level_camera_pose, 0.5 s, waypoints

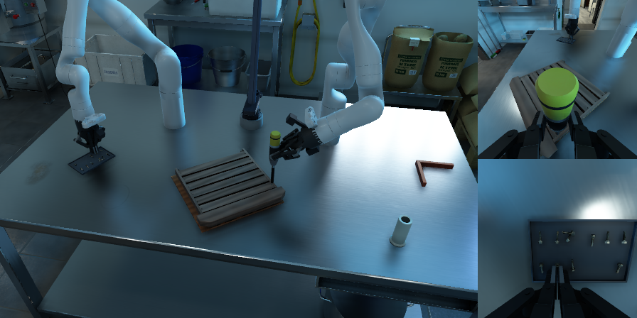R -569 886 1217, 0 100 0, -63 0 -78, 2. L 123 735 987, -80 58 12, 15 1 99, 31. Camera 914, 0 61 79, 100 0 0
R358721554500600500437500422002 L531684497420558512515501599031

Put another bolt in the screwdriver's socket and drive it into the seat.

R358721555500600500437500422000 L531684497420559512515501599000
